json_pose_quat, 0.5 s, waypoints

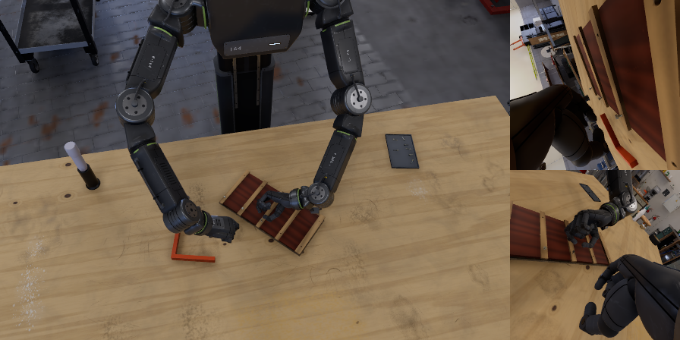R 575 -183 108, -1 0 -100, 0 100 0, 12, tips 14 22 90, 14 56 92, 5 36 62, -8 34 55, -18 33 50. L 513 -62 58, 41 -79 -45, 90 43 8, 4, tips 15 -27 90, 15 -52 92, 5 -36 62, -9 -33 55, -18 -33 50. Base. Camera 1078 -196 1200, -54 11 -84, 19 98 1
{"right": {"position": [0.575, -0.183, 0.108], "rotation": [0.003, 0.002, -1.000, -0.001], "gripper": 0.012, "thumb": [0.014, 0.022, 0.090], "index": [0.014, 0.056, 0.092], "middle": [0.005, 0.036, 0.062], "ring": [-0.008, 0.034, 0.055], "little": [-0.018, 0.033, 0.050]}, "left": {"position": [0.513, -0.062, 0.058], "rotation": [0.459, 0.472, 0.710, -0.251], "gripper": 0.004, "thumb": [0.015, -0.027, 0.090], "index": [0.015, -0.052, 0.092], "middle": [0.005, -0.036, 0.062], "ring": [-0.009, -0.033, 0.055], "little": [-0.018, -0.033, 0.050]}, "base": [0.000, 0.000, 0.000]}

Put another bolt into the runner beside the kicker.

{"right": {"index": [0.015, 0.057, 0.092]}, "left": {"position": [0.469, 0.068, 0.054], "rotation": [0.354, 0.264, 0.866, -0.235], "ring": [-0.009, -0.034, 0.055]}}
